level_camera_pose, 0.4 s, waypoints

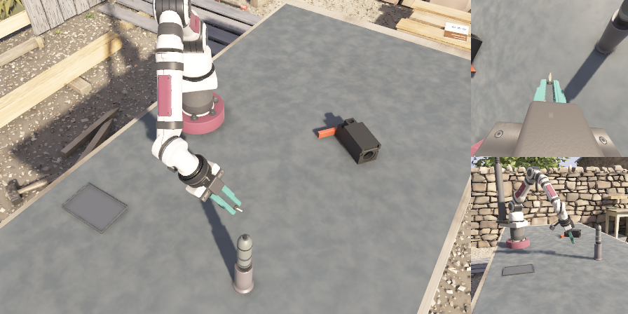R -5 795 583, 52 85 5, -55 38 -74, 13. Camera 880, 0 73 68, 100 0 0
R499699396552585505445538426013

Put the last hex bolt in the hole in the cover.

R528696410564573523438567459000
